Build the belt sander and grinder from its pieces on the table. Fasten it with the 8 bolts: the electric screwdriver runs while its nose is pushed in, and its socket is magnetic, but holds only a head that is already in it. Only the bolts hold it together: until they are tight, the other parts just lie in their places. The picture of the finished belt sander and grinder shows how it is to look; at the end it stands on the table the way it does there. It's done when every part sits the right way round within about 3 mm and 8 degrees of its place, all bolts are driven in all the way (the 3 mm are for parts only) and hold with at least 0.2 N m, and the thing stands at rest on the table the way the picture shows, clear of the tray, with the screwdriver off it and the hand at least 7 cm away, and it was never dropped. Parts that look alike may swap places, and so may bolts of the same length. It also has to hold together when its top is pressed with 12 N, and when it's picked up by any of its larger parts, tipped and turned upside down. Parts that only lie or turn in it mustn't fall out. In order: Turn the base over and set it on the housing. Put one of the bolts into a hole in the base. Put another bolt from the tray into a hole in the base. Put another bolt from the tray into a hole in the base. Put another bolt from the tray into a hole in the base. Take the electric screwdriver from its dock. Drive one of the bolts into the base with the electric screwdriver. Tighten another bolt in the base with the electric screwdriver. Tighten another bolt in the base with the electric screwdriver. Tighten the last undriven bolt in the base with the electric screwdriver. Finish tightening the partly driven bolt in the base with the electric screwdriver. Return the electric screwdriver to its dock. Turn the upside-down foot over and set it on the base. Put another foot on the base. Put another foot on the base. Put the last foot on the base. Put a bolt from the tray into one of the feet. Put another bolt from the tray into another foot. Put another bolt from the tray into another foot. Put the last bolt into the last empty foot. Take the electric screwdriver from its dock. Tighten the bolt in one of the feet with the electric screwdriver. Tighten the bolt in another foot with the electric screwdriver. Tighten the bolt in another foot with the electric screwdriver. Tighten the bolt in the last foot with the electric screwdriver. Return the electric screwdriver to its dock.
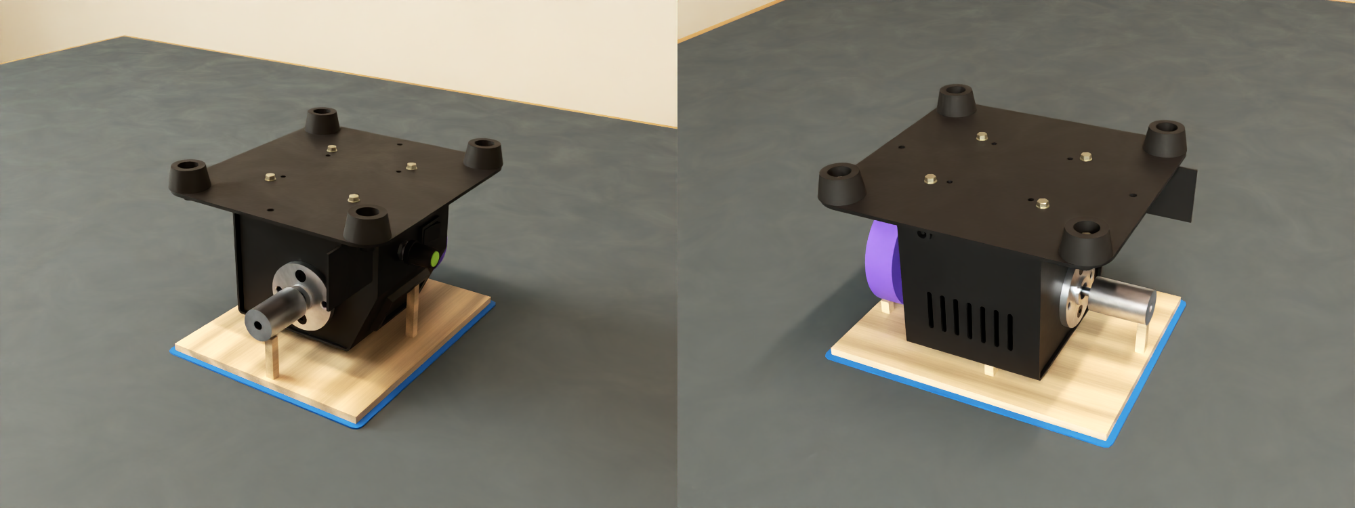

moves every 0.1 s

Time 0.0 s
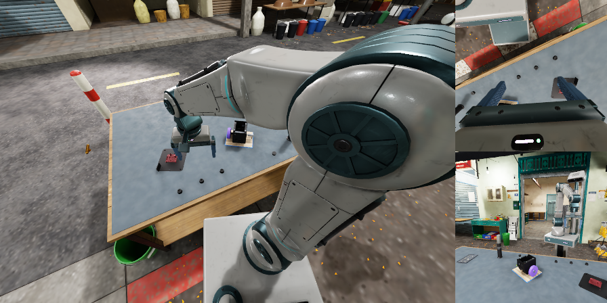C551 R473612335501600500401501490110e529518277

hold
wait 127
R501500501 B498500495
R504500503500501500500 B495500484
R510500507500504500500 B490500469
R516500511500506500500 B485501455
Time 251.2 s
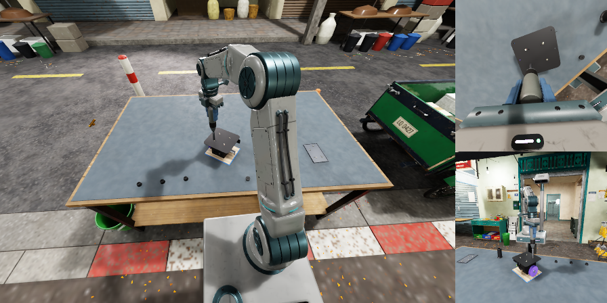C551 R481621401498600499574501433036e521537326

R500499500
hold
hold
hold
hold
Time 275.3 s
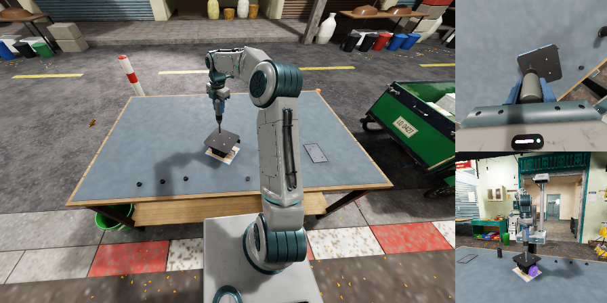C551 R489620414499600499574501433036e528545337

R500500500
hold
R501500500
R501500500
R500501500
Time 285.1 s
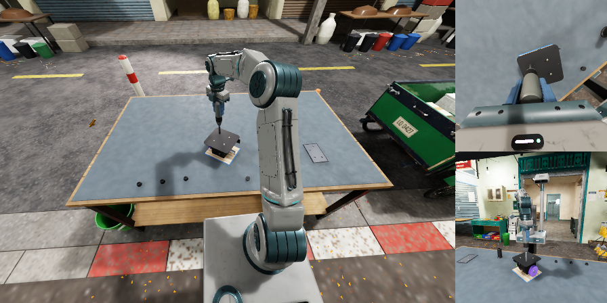C551 R489623414499600500574501433036e528545338

R500505500
hold
hold
hold
hold
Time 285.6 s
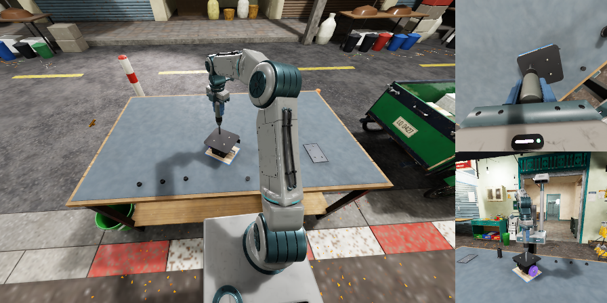C551 R489623414499600500574501433036e528546338

hold
R500505500
hold
hold
hold
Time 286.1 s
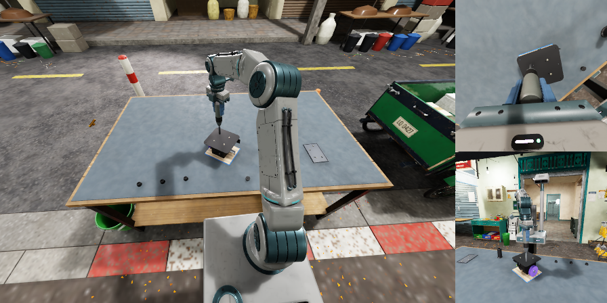C551 R489623414499600500574501433036e528546338

hold
hold
hold
hold
hold
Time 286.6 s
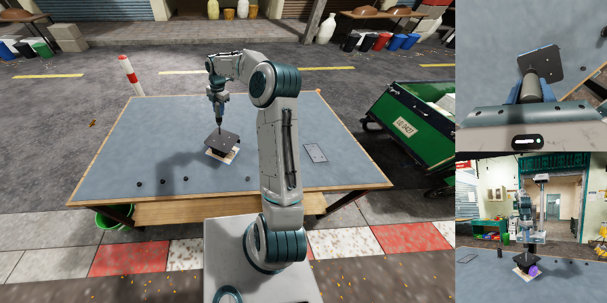C551 R489623414499600500574501433036e528546338

hold
hold
hold
hold
R500505499
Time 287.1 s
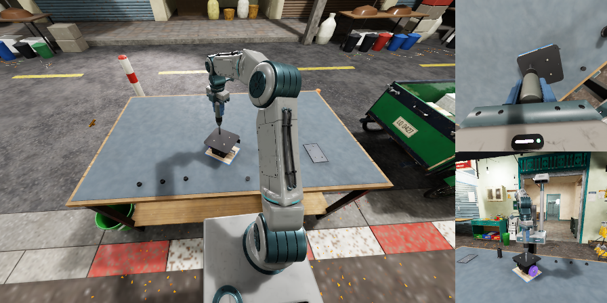C551 R489623414499600500574501433036e528546338

hold
hold
hold
R500505500
hold
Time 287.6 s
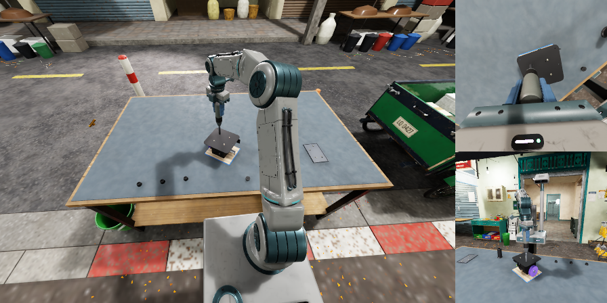C551 R489624414499600500574501433036e528546338

R500505500499500500500
hold
hold
hold
hold
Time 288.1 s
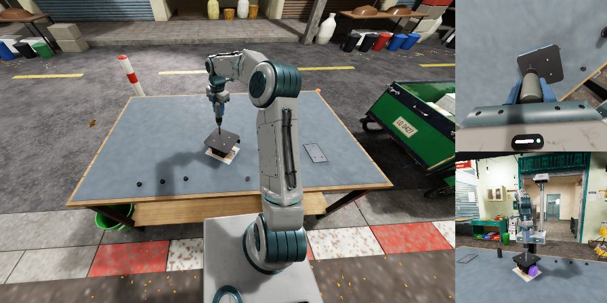C551 R488624414499600500574501433036e528546338

hold
hold
hold
R500503500
R500495500
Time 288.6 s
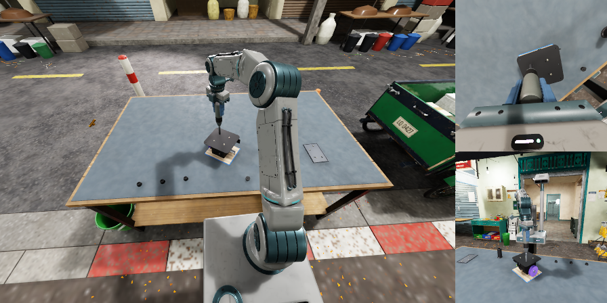C551 R489624414499600500574501433036e528546338

R501487497
R503482490
R505478480
R506486468
R506494461
